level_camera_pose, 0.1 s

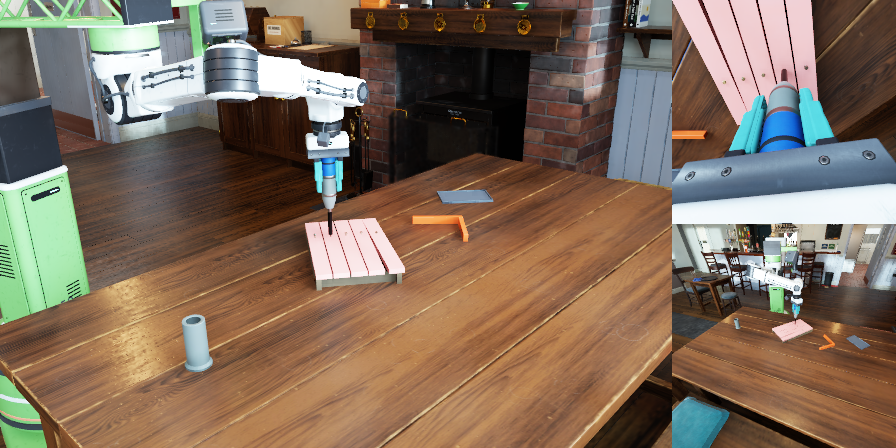R -31 459 1428, 0 100 0, -99 0 -11, 35. Base. Camera 625, -1 36 93, 100 3 0
R492615607500600500401500489035 B500500500

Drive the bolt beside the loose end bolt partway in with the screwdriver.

R492615607500600500401500489000
